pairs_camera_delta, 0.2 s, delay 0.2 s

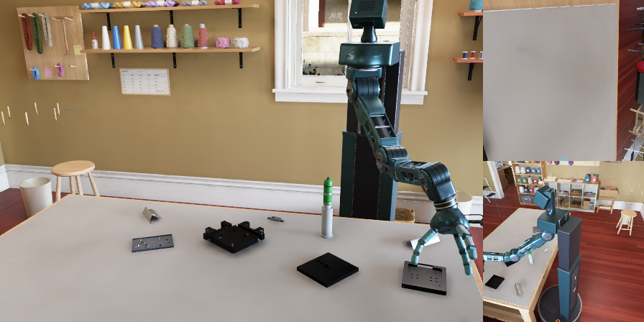R 563 275 1218, -15 89 -43, -76 -38 -53, 148, tips 0 -93 148, 79 46 148, -79 46 148. Base. Camera 1548, -3 -95 -30

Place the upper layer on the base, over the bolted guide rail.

position x=-2 y=+27 z=+57 rotation rx=+13.7 ry=+26.5 rz=-6.2 index index_x=+0 index_y=+0 index_z=+0 middle middle_x=+0 middle_y=+0 middle_z=+0 | base forward=+0 left=+0 turn_left=+0.0
